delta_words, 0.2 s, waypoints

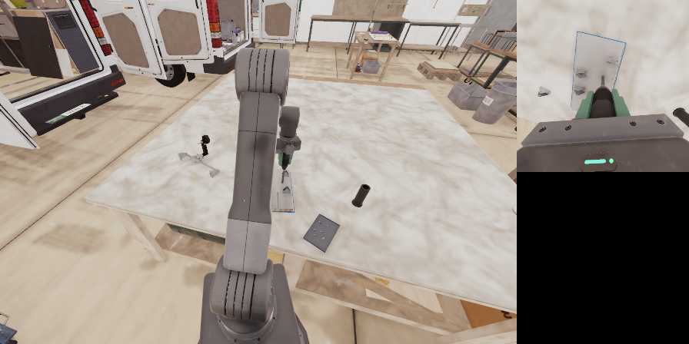R 119 575 683, 0 100 0, 97 0 25, 32. Base. Camera 735, 0 68 73, 100 0 0

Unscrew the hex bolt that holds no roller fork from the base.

R left 1 near 1 ccw 15 close 32 B500500500
